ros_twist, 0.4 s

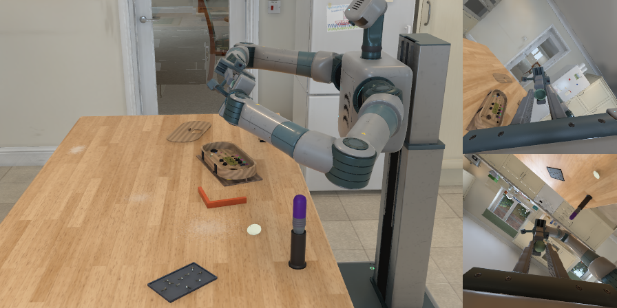R 499 124 1150, 0 100 0, -87 0 -50, 32. L 504 143 1153, 0 -100 1, -50 1 87, 32. Base. Camera 562 1777 1562, -3 -93 -36, -100 3 -1

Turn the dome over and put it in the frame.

right_twist: {linear: {x: 0.000, y: 0.002, z: 0.000}, angular: {x: -0.01, y: 0.01, z: 0.01}}
right_gripper: {position: 0.049}
left_twist: {linear: {x: 0.000, y: 0.001, z: 0.000}, angular: {x: -0.01, y: 0.01, z: 0.00}}
left_gripper: {position: 0.030}
cmd_vel: {linear: {x: 0.000, y: 0.000}, angular: {z: 0.000}}
